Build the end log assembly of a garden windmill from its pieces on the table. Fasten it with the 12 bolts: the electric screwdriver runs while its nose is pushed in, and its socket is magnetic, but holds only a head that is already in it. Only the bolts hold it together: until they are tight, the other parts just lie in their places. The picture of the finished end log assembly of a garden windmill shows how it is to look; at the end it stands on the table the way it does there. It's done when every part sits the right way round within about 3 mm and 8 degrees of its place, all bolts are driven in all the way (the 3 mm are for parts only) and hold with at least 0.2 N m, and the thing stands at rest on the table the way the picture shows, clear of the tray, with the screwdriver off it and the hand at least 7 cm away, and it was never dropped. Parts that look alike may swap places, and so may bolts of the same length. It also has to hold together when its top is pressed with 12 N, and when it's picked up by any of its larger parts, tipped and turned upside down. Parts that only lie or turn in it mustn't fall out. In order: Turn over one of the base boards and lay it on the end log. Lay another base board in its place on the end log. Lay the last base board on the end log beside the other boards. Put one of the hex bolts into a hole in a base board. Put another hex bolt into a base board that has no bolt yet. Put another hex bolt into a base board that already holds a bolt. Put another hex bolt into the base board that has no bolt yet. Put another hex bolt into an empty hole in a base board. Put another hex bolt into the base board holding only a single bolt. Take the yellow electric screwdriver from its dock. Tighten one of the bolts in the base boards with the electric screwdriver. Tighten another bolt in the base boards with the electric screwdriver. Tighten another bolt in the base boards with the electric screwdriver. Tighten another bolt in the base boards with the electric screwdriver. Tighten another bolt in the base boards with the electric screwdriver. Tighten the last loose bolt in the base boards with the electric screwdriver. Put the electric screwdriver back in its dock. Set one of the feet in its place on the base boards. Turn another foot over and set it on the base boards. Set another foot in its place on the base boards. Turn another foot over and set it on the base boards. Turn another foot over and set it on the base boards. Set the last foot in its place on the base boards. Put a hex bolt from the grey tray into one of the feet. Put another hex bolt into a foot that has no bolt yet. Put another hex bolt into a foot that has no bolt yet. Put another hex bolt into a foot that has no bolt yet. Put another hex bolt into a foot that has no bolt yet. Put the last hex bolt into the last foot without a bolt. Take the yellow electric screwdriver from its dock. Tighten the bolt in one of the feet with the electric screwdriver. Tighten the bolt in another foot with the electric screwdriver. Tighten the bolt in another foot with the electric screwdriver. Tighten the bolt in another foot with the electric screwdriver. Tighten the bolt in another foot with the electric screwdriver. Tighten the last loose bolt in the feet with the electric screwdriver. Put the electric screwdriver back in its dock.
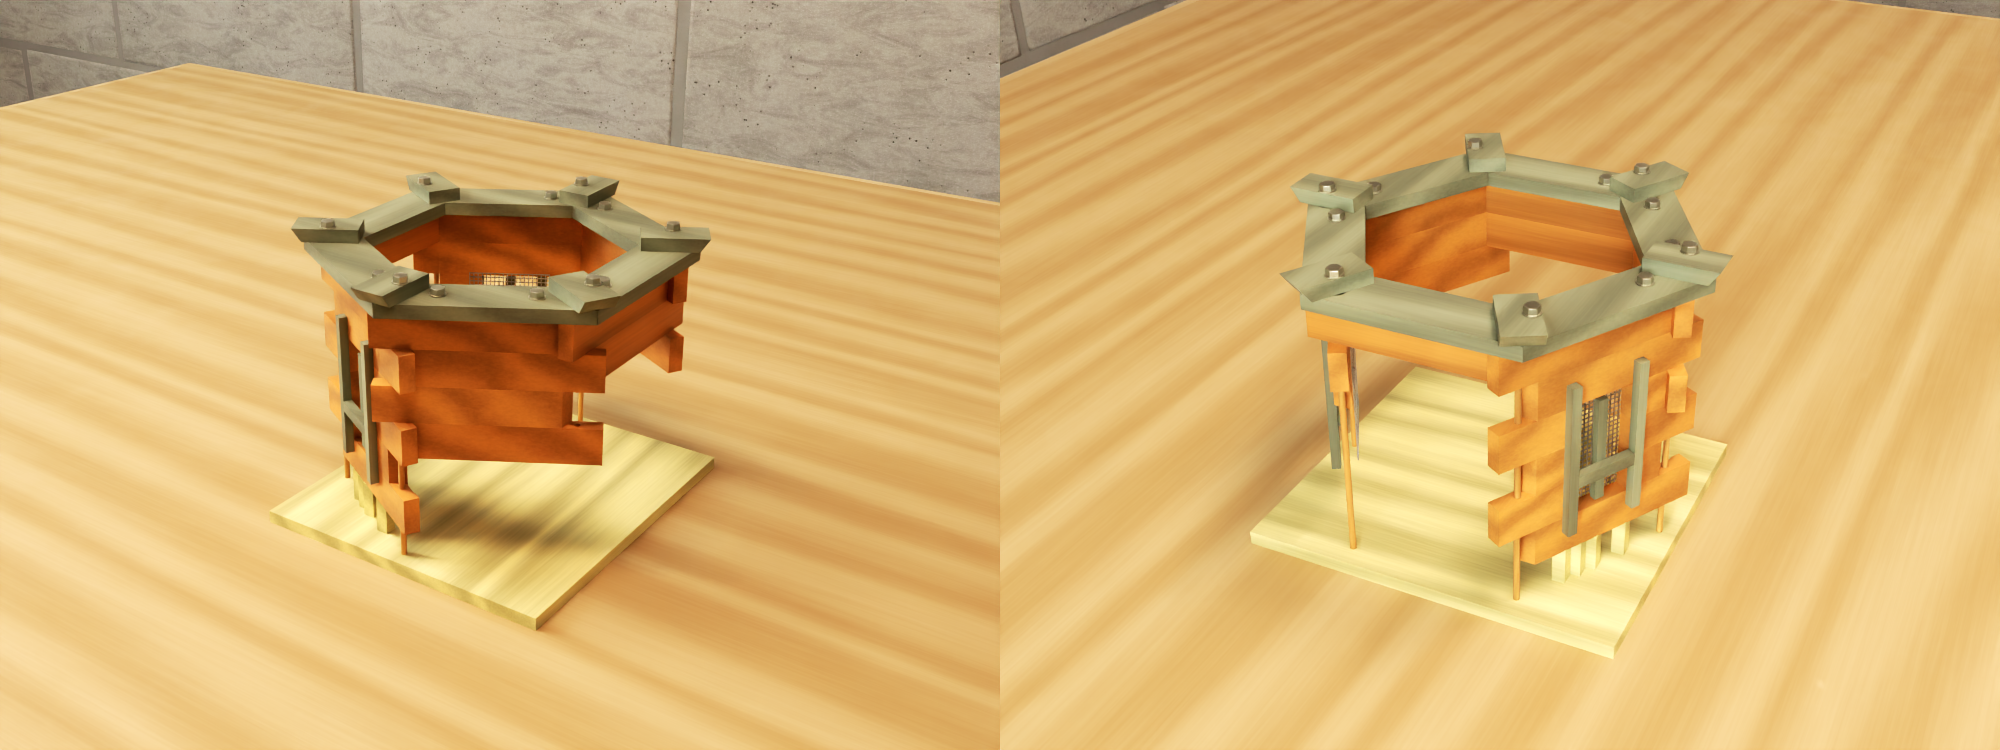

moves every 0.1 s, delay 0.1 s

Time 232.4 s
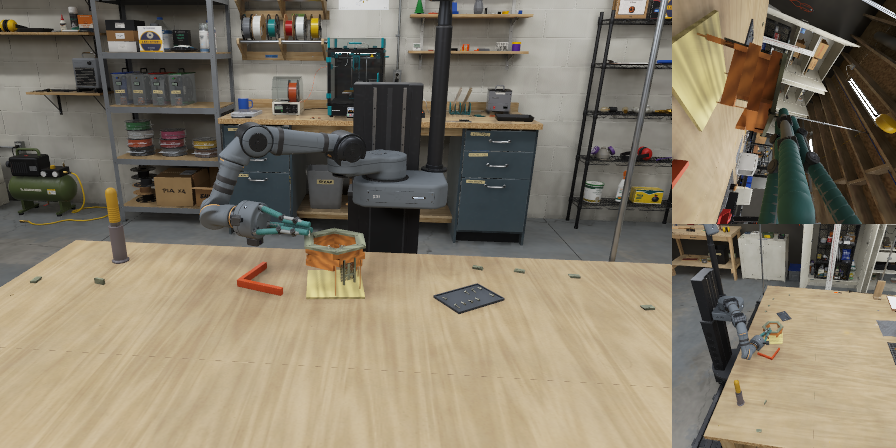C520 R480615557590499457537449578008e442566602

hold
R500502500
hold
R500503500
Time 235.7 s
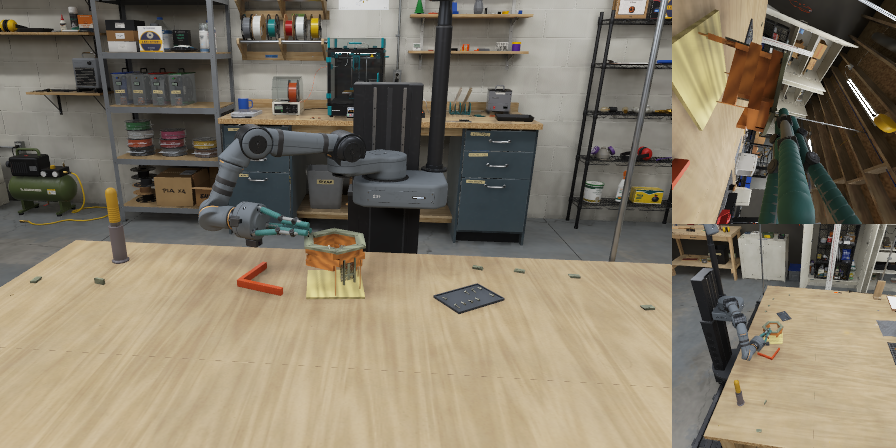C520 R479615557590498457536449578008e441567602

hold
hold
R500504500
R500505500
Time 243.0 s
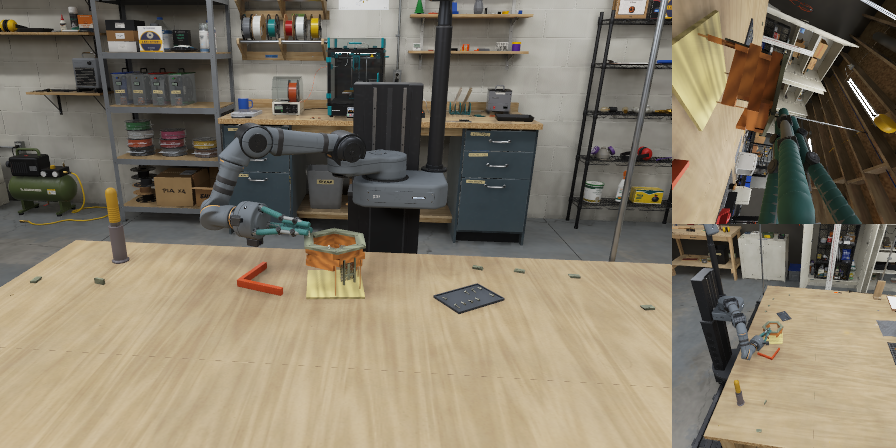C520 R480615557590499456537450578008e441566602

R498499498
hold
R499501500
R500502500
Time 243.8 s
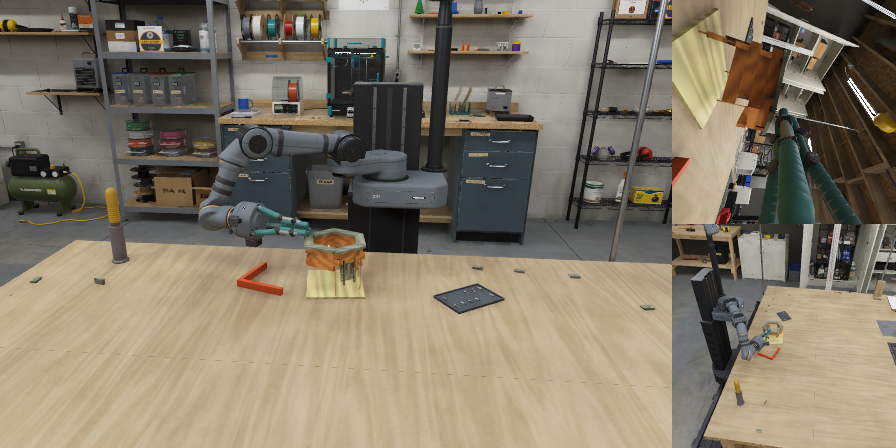C520 R479615557590498456537450578008e441567602

hold
R501502500
R501503500501499501500
hold
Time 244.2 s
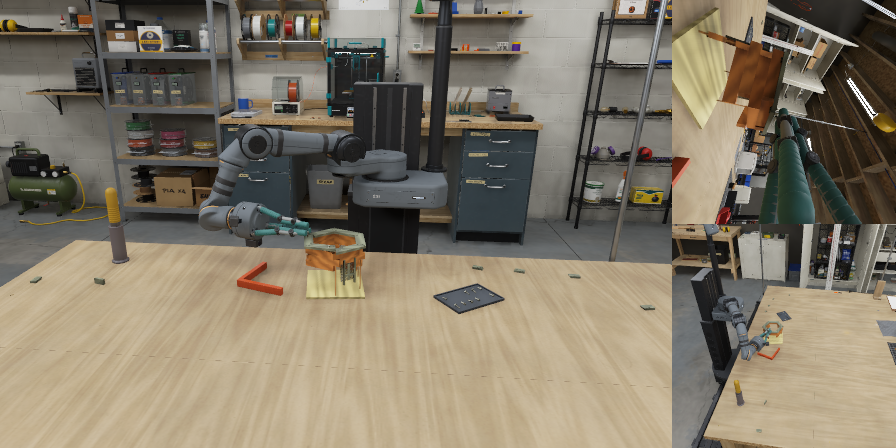C520 R479615557590498456537450578008e441567602

hold
R501504500
hold
R500500500500500500500
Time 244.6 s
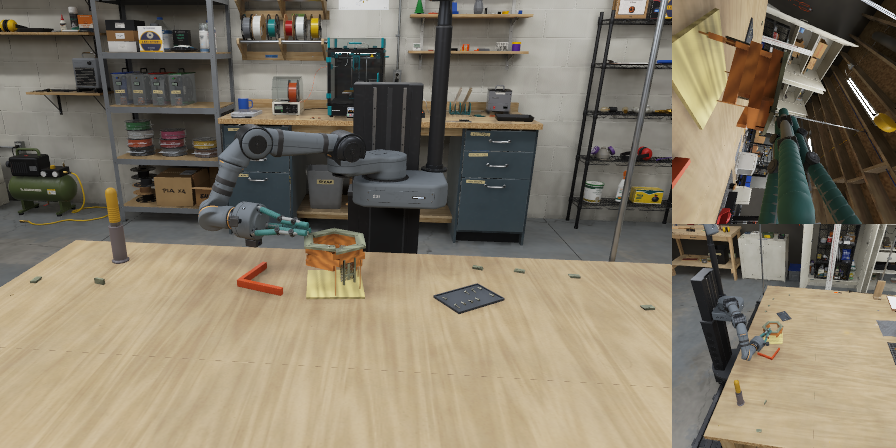C520 R479615557590498456537449578008e441567602

hold
hold
hold
hold
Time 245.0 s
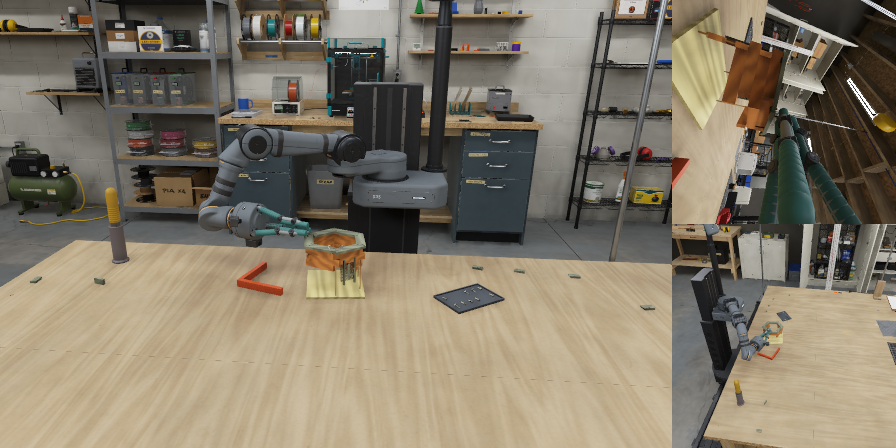C520 R479615557590498456537449578008e441567602

hold
hold
hold
hold
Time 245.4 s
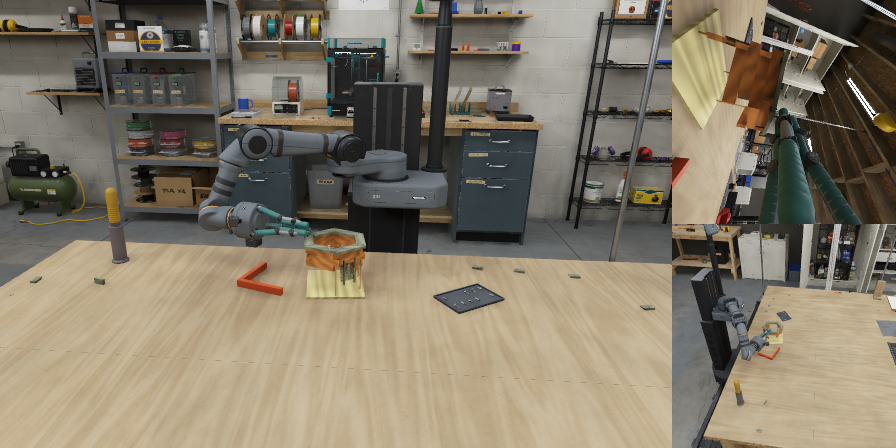C520 R479615557590498456537449578008e441567602

hold
R501500500500500501500
hold
R501499501
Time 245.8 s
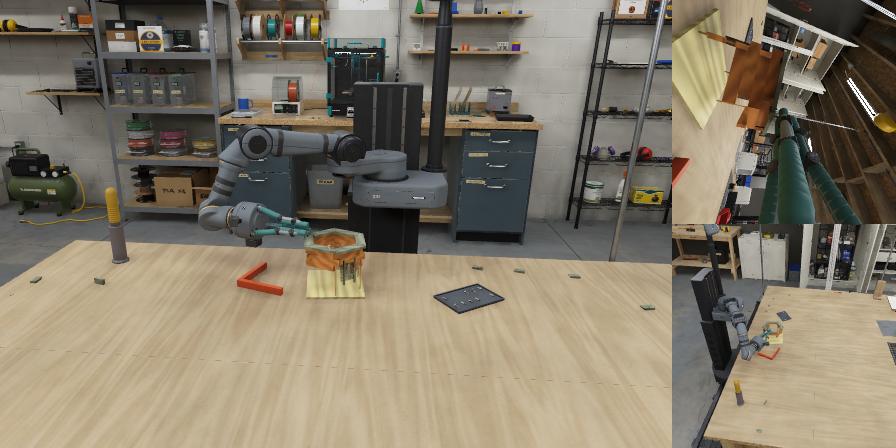C520 R479615557590499456537450578008e441567602

R503499501
R504499501
hold
R500501500
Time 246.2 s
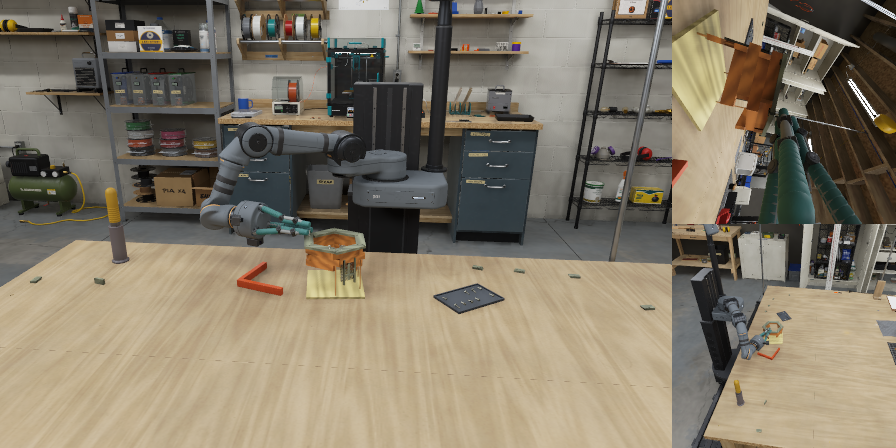C520 R480615557590499456537450578008e442566602

hold
R500501500
R500501500
hold
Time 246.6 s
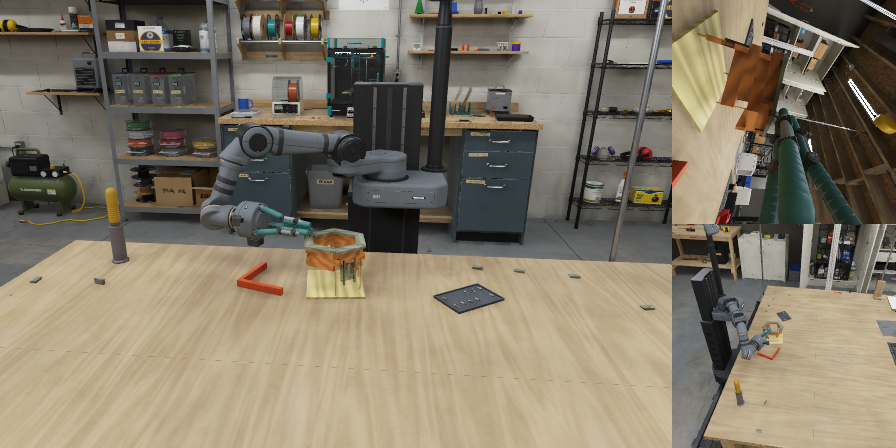C520 R480615557590499456537450578008e442566602

R500502500
hold
R500503500
R500504499
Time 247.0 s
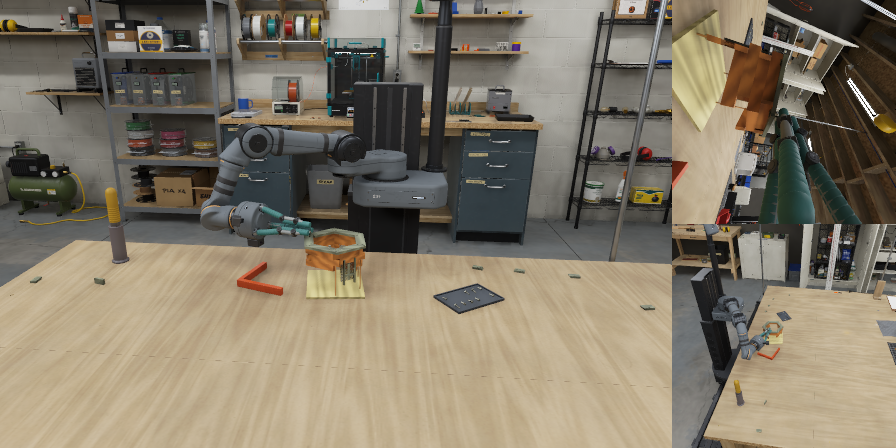C520 R480615557590498456537450578008e441566602

hold
R500501499500500500500
hold
R500501500501500501500
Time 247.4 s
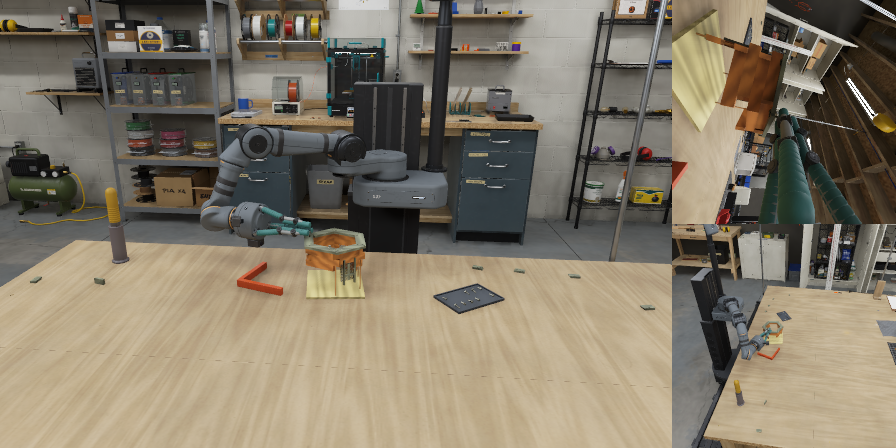C520 R480615557590498456537450578008e441567602

hold
hold
R500501500
hold
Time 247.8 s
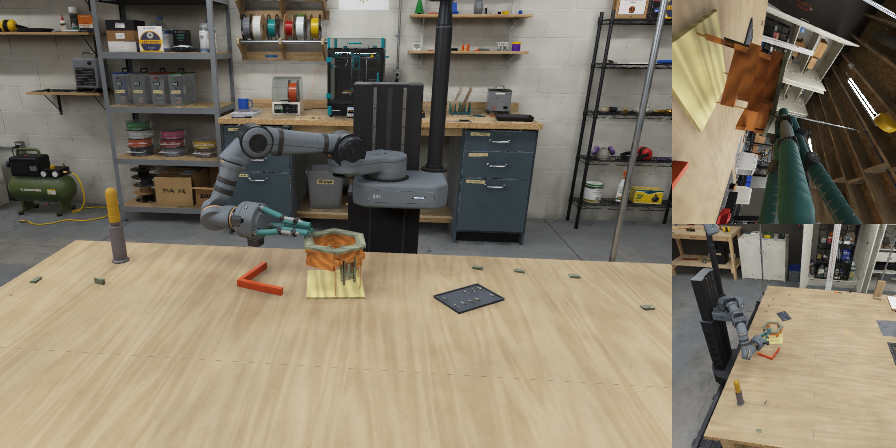C520 R480615557590498456537449578008e442566602

hold
hold
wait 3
R500500500
R500499501500499501500
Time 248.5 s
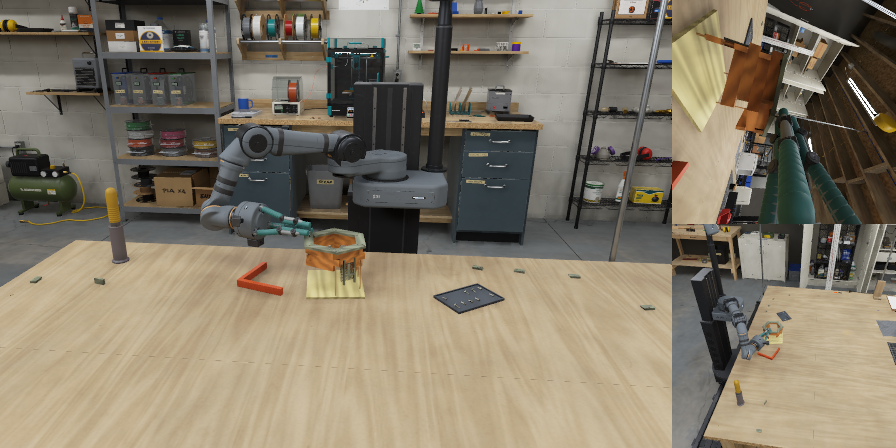C520 R480615557590498456537449578008e442566602

R498499501
R497499501500500500500
hold
hold
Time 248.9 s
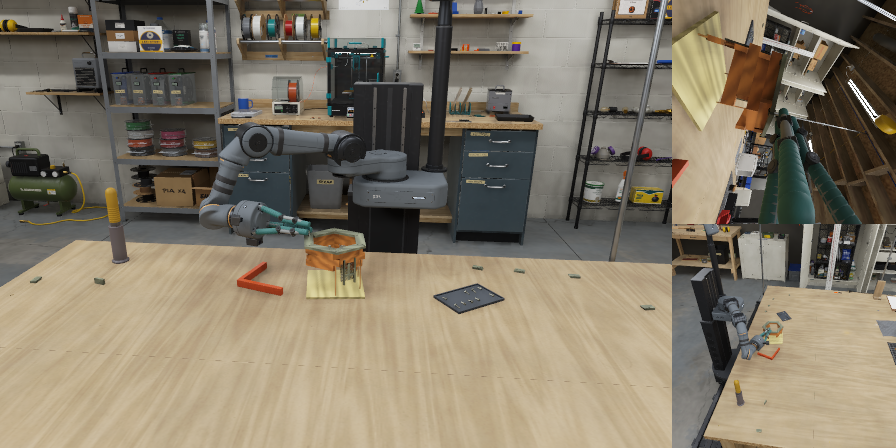C520 R480615557590499457537449578008e441566602

R500501499
R500502500
R500502500
hold
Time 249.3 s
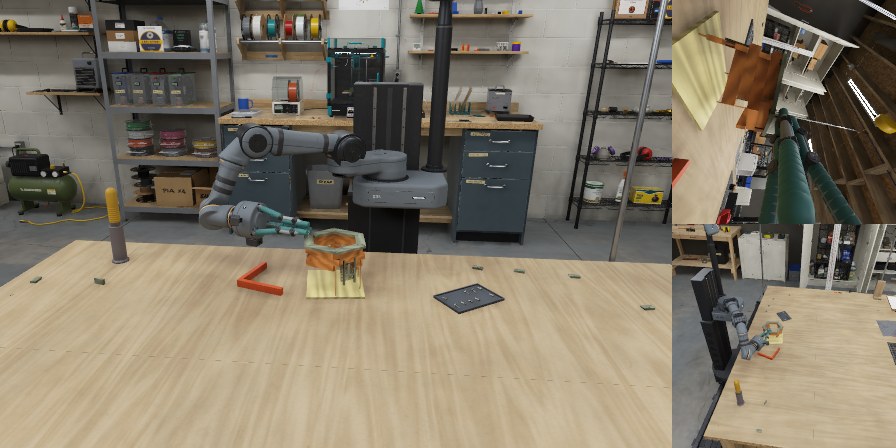C520 R480615557590499457537449578008e441566602

R500502500
hold
R500503499
hold
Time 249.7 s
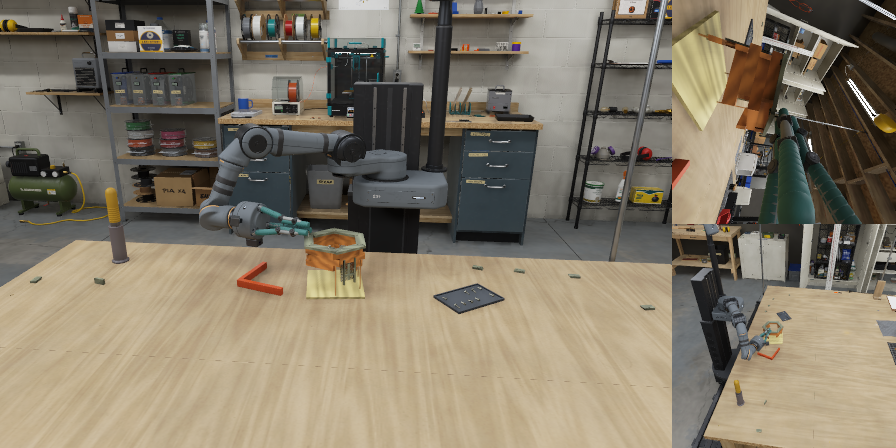C520 R480615557590498457537449578008e441567602

R500504500
hold
R500501499500500500500
hold
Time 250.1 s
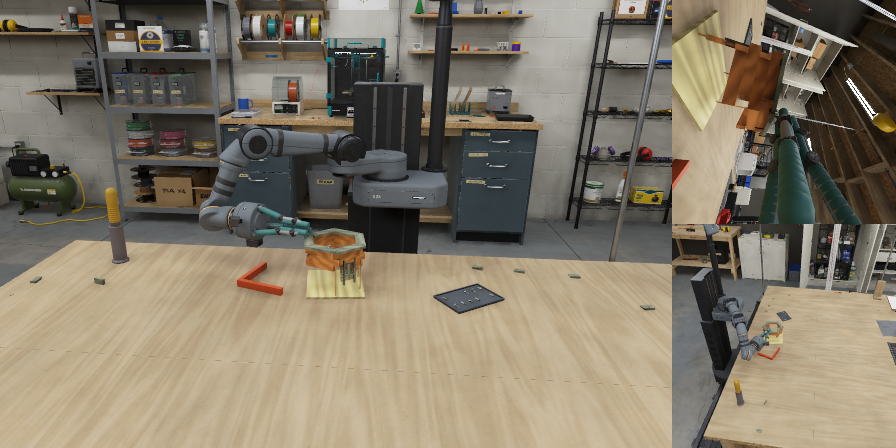C520 R480615557590498457537449578008e441567602

R500501500
hold
hold
hold
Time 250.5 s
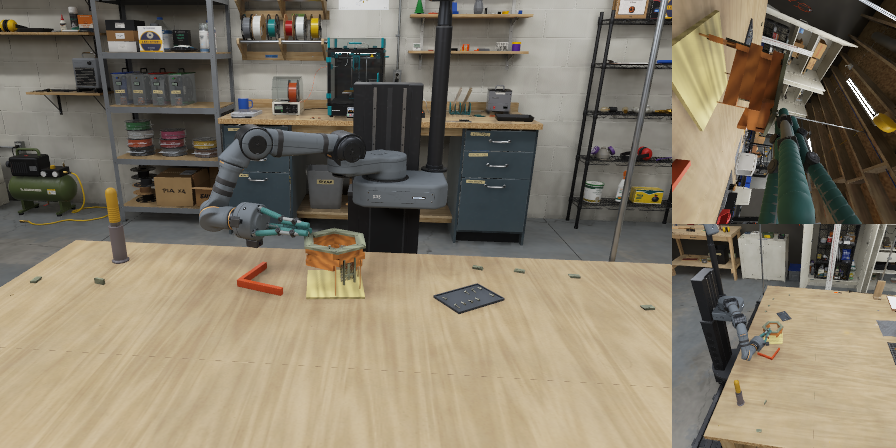C520 R480616557590498457537449578008e441567602

R500500500500500501500
hold
R500501500
hold
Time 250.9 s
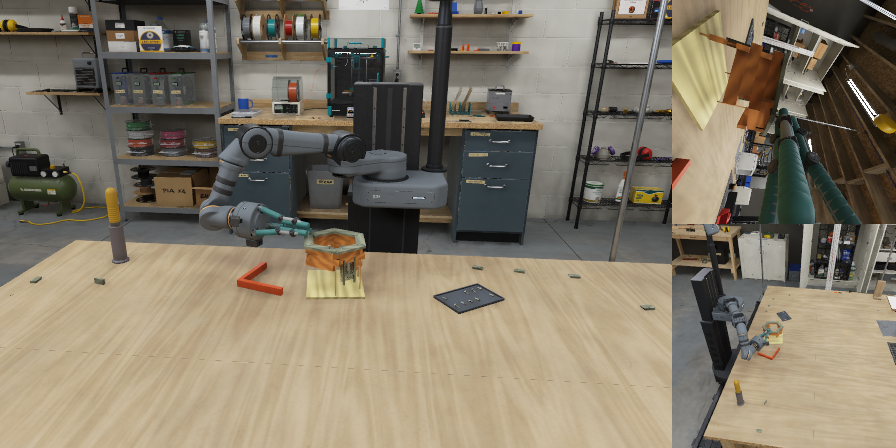C520 R480616557590499456537450578008e441567602

R500501500
R500501500
hold
R500501500
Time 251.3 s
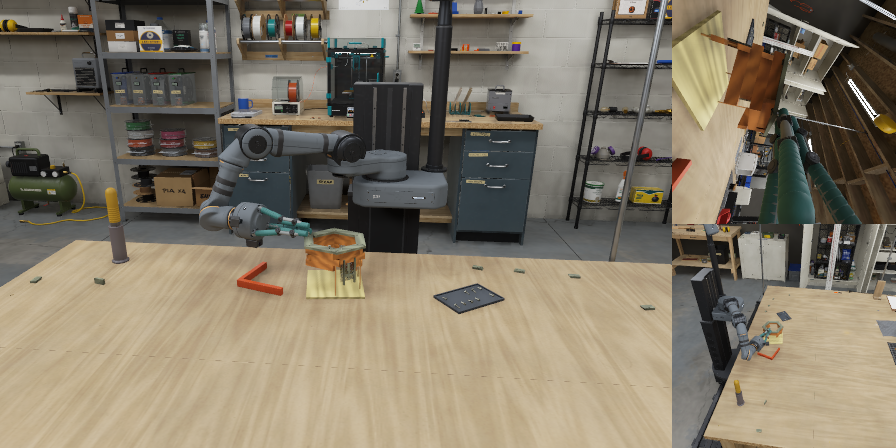C520 R480616557590499457537450578008e441567602

hold
hold
hold
hold
hold
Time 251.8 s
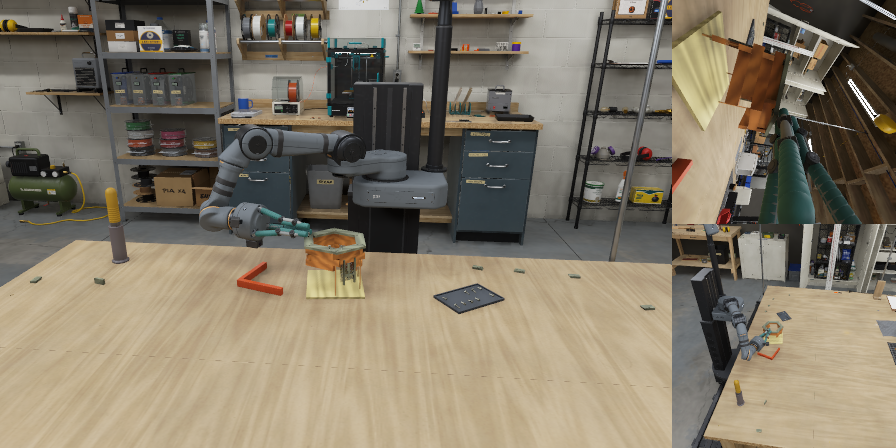C520 R480616557590499457537450578008e441567602

hold
hold
hold
hold
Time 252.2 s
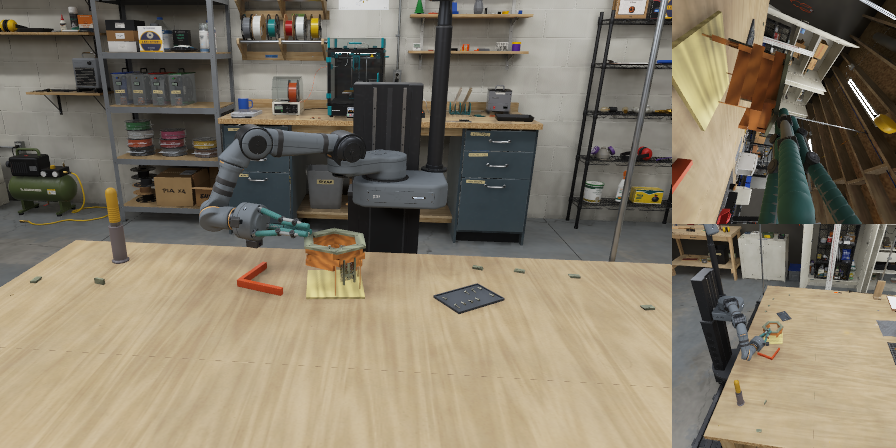C520 R480616557590499457537450578008e441567602

hold
hold
hold
hold
hold
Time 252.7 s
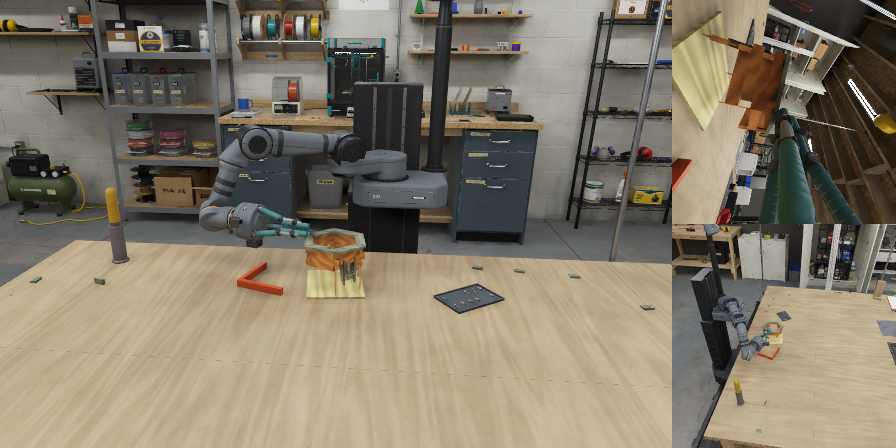C520 R480616557590499457537450578008e441567602

hold
hold
hold
hold
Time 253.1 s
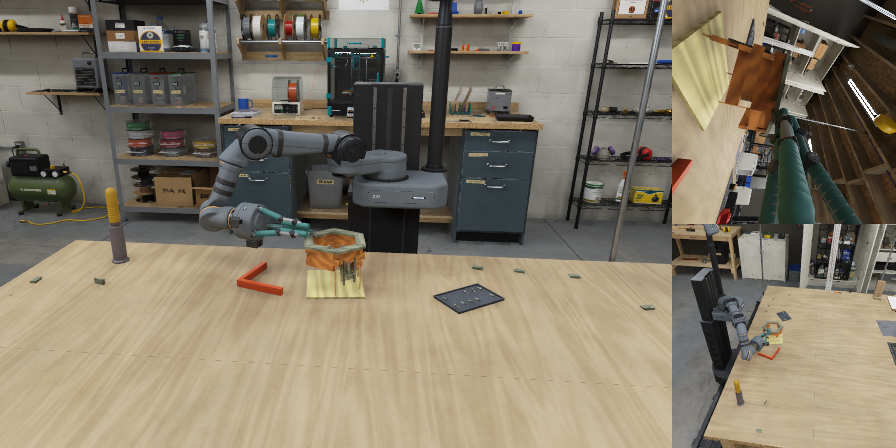C520 R480616557590499457537450578008e441567602

hold
hold
hold
hold
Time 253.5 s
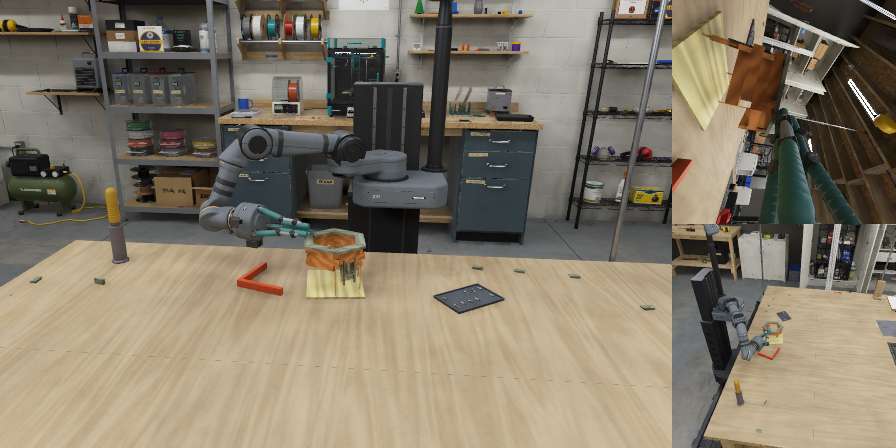C520 R480616557590499457537450578008e441567602

hold
hold
hold
hold
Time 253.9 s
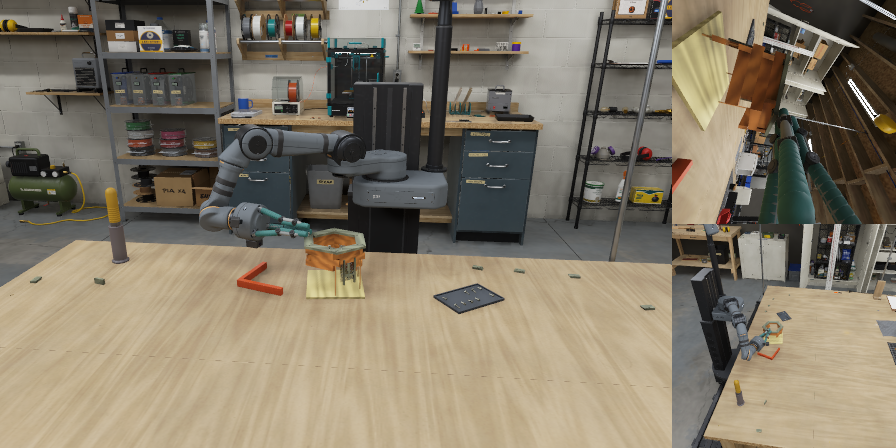C520 R480616557590499457537450578008e441567602

hold
hold
hold
hold
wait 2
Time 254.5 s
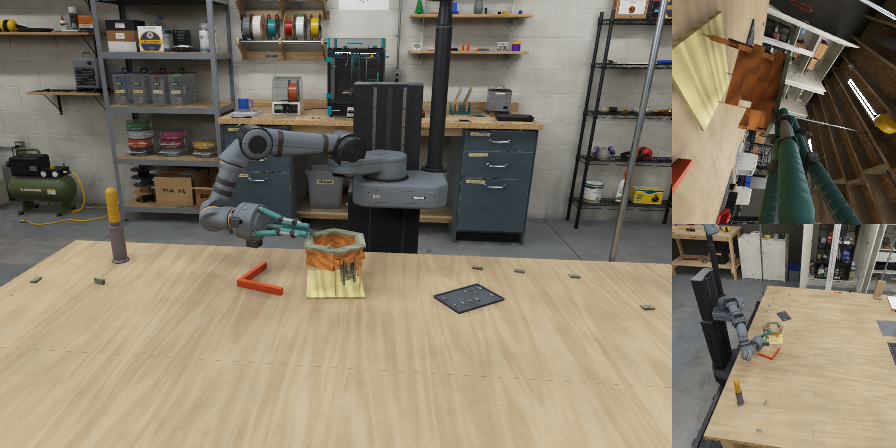C520 R480616557590499457537450578008e441567602

hold
hold
hold
R501500500
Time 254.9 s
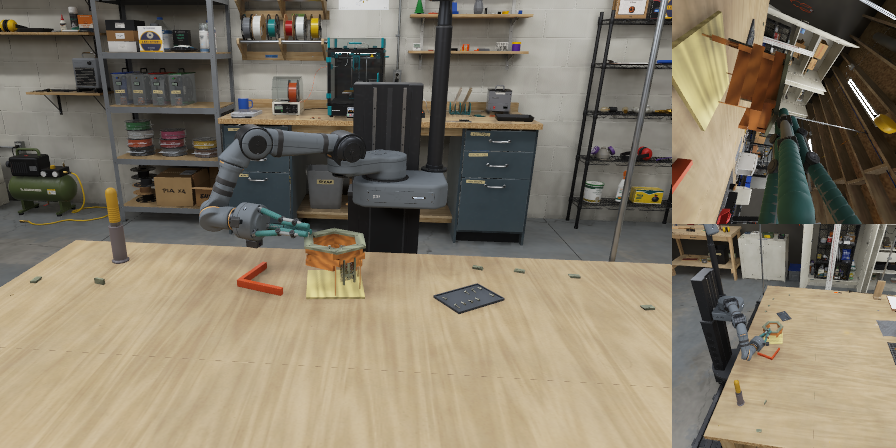C520 R480616557590499457537450578008e441567602

hold
R501499500
R501499501501500500514
R500499501501500500506
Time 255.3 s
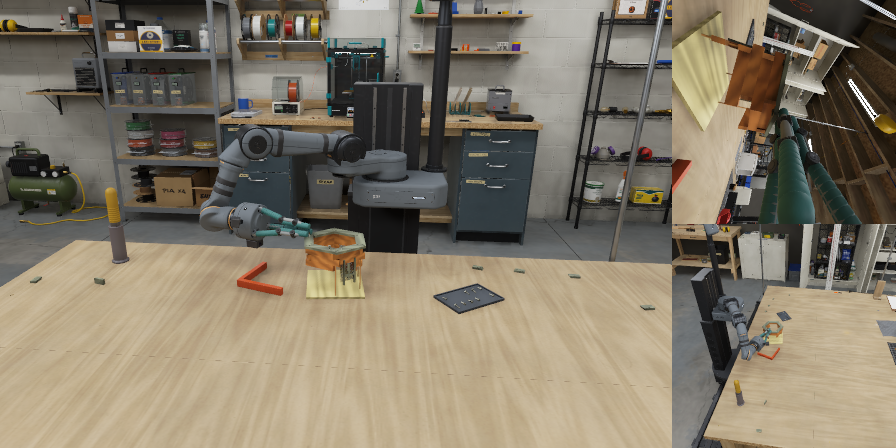C520 R480616557590499457537450578008e441567602

hold
R500500500
hold
R500499500
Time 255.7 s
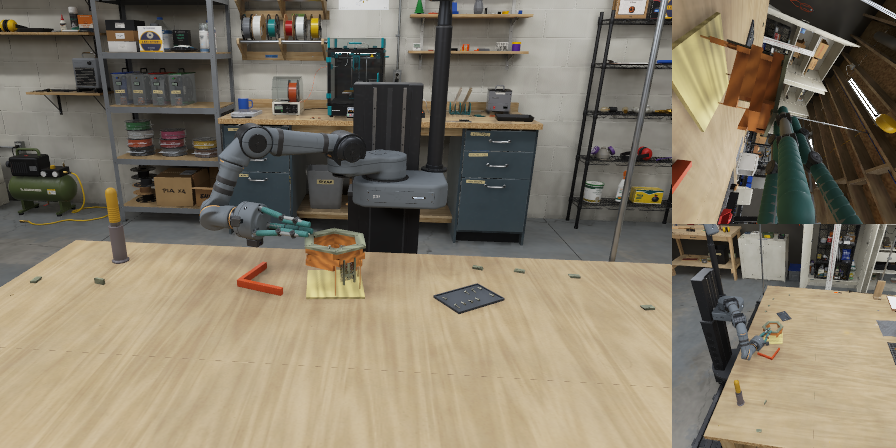C520 R480616557590499456537449578014e441566602

R500498500
R499497500
R498496501
R497494502500500501500
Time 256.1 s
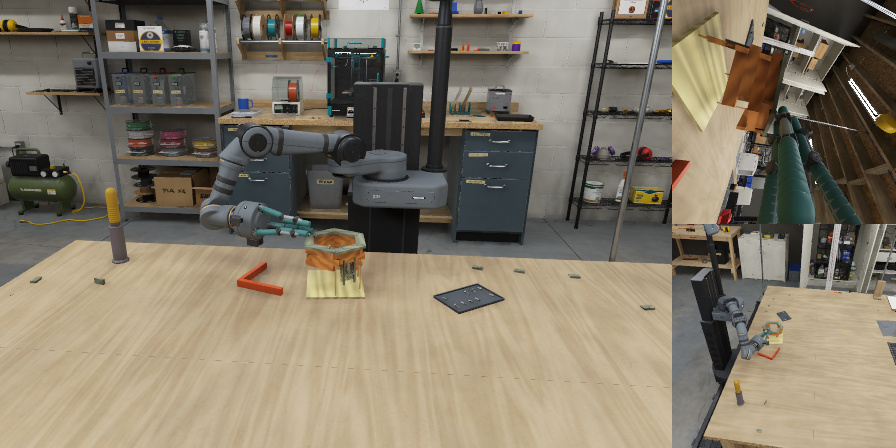C520 R480615557590499456537449578014e441566602

R497491502501500503500
R497488502503500506500
R498484501504500510500
R498482500506500513500
